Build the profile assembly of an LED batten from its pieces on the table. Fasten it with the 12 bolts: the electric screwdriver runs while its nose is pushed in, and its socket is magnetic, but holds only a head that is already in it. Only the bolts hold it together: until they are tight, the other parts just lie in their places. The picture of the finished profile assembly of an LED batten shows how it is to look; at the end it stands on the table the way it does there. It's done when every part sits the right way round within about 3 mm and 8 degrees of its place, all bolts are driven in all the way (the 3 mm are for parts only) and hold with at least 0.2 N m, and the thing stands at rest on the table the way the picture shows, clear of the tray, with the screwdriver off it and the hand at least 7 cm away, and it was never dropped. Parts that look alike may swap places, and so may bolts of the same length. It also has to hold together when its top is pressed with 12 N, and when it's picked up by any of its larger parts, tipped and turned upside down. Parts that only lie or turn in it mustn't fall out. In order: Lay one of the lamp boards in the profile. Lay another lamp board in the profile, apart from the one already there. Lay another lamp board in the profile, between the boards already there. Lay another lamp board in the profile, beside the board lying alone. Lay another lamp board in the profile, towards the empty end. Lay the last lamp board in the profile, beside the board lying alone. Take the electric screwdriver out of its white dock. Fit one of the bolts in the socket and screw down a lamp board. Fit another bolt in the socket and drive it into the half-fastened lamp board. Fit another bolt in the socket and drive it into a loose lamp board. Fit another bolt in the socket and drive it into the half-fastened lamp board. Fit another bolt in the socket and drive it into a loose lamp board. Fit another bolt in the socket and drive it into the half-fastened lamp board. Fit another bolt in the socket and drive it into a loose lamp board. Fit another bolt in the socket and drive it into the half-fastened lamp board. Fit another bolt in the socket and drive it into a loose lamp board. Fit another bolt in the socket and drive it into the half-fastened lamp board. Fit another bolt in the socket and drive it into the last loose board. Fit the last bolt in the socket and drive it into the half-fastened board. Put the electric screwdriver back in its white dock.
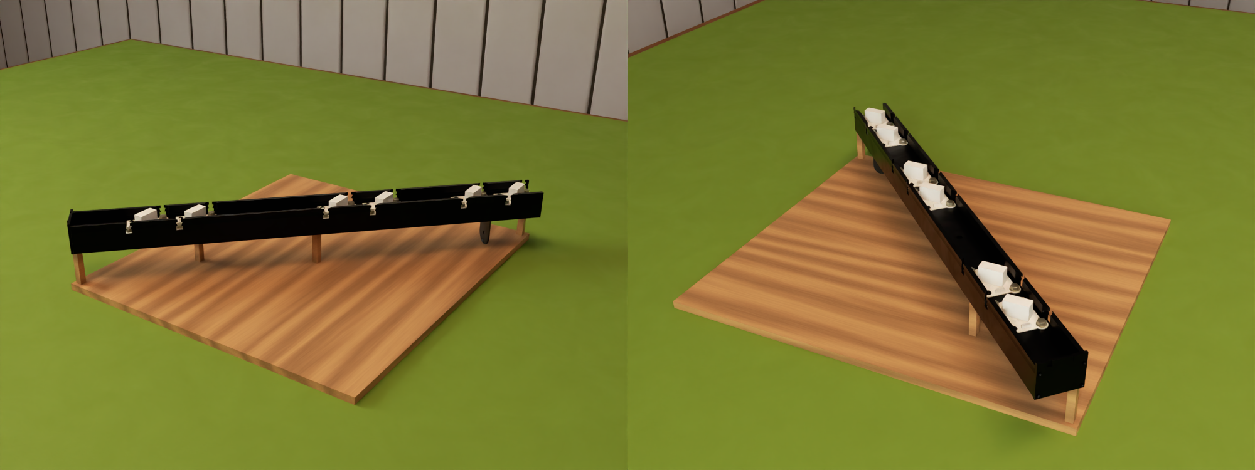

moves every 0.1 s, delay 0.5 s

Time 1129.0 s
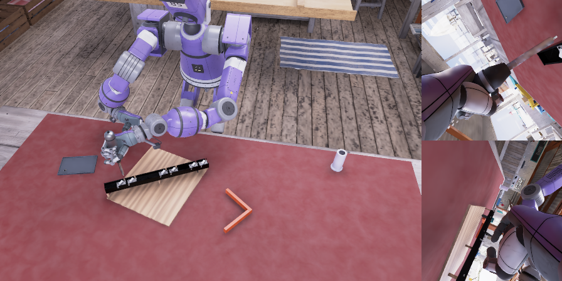C544 R423749507518527405598501519004t518533607i518561608m506544574r490541566e426673526 L411718447465514407593492463000t536437603i520464570m505465569r491469564e514718517

Le482511517
L500500500501499500500
Le494502506
hold
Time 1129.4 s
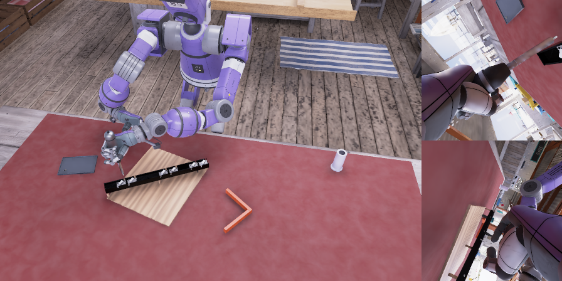C544 R423749507518527405598501518004t518533607i518561608m506544574r490541566e426673526 L411718447464514408593492463000t536437603i520464570m505465569r491469564e510723522

hold
hold
hold
hold
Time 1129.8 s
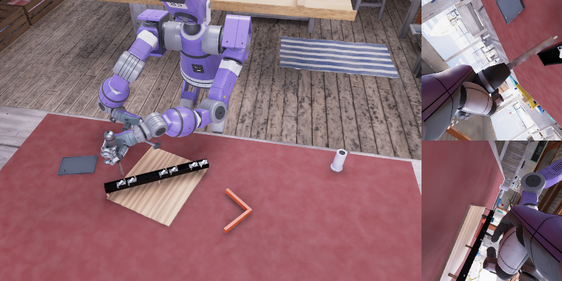C544 R423749507518527405598501518004t518533607i518561608m506544574r490541566e426673526 L411718447465514408593492463000t536437603i520464570m505465569r491469564e503728528

hold
hold
Lr499488491
hold
hold
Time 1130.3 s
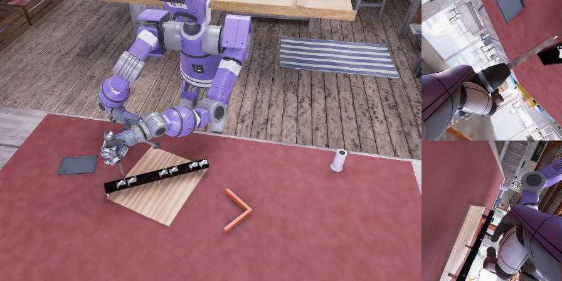C544 R423749507518527405598501519004t518533607i518561608m506544574r490541566e426673526 L411718447465514407593492464000t536437603i520464570m505465569r491469564e503728529

hold
Lr499488490
hold
hold
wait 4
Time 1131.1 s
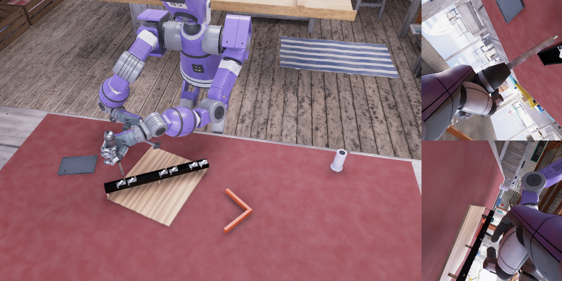C544 R423749507518527405598501519004t518533607i518561608m506544574r490541566e426673526 L411718447465514407593492464000t536437603i520464570m505465569r491468564e503728529

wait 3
L501499498501500500500
L502499496502500501500
L502500495i502492487
L503500495502500500500e505495494
L502500495
L502500495502500501500
L502501495503500501500e505495494
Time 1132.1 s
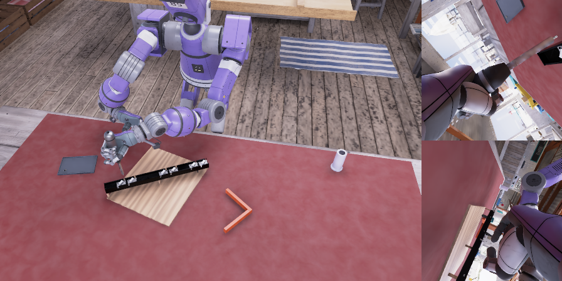C544 R423749507518527405598501519004t518533607i518561608m506544574r490541566e426673526 L411718446465514407593492464000t536437603i520464570m505465569r491468564e503728529

L502501495
L502500495502501500500
L502500495502501501500m500492488
L502500495502500501500i501492487r498488489e504495495
